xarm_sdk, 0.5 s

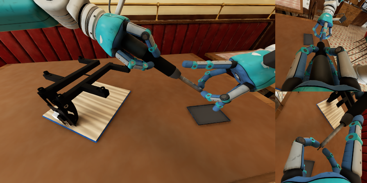R 373 -108 959, 0 71 -71, 100 0 0, 14, tips 0 -14 112, 92 0 112, 0 14 111, -90 0 114. L 374 30 1036, -2 -90 -44, -44 -39 81, 22, tips 0 17 122, 17 0 123, 0 -18 122, -17 0 123. Base. Head 12 42. Camera 158 17 1123, 73 16 -67, 21 -98 0
right.set_servo_cartesian([373.0, -108.3, 959.2, -179.9, -44.8, 89.9])
right.set_gripper_position(95)
right.move_thumb(0.0, -13.8, 111.6)
right.move_index(92.0, 0.0, 112.2)
right.move_middle(0.0, 13.7, 111.3)
right.move_ring(-90.1, 0.0, 113.7)
left.set_servo_cartesian([374.0, 29.8, 1036.3, 118.8, -22.6, -12.9])
left.set_gripper_position(148)
left.move_thumb(0.0, 17.1, 122.3)
left.move_index(17.3, 0.0, 122.9)
left.move_middle(0.0, -18.2, 122.0)
left.move_ring(-17.4, 0.0, 122.7)
base.move(0.0, 0.0, 0.0)
head.move(12.1, 42.0)

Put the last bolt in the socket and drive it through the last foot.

right.set_servo_cartesian([370.9, -135.1, 981.8, -178.1, -41.9, 87.2])
right.set_gripper_position(96)
right.move_thumb(0.0, -14.4, 111.5)
right.move_index(96.0, 0.0, 108.2)
right.move_middle(0.0, 14.1, 111.2)
right.move_ring(-93.8, 0.0, 110.4)
left.set_servo_cartesian([379.7, 61.4, 1050.7, 120.5, -22.4, -13.5])
left.set_gripper_position(49)
left.move_thumb(1.0, -9.0, 105.2)
left.move_index(-24.8, -7.0, 85.8)
left.move_middle(3.0, 21.2, 89.4)
left.move_ring(21.5, -7.0, 89.9)
head.move(12.2, 41.9)
